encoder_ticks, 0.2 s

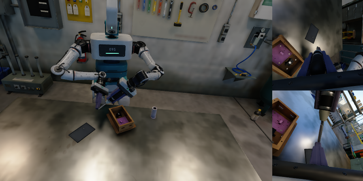R joints 71 29 -108 128 0 -104 -118, 487 -119 153, 89 -12 -45, 23 -72 66, 0. L joints 69 19 -54 73 98 -84 38, 520 -31 242, -13 -69 -72, -11 -71 70, 34. Torso joints 365. Base. Camera 1312 -71 855, -80 20 -56, 19 98 9
2851,2382,822,3501,2050,860,705,0,2835,2264,1434,2881,3162,1090,2481,34,365,0,0,2048

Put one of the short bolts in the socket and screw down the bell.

2850,2383,820,3509,2049,854,706,0,2835,2265,1435,2881,3163,1090,2481,24,366,0,0,2048
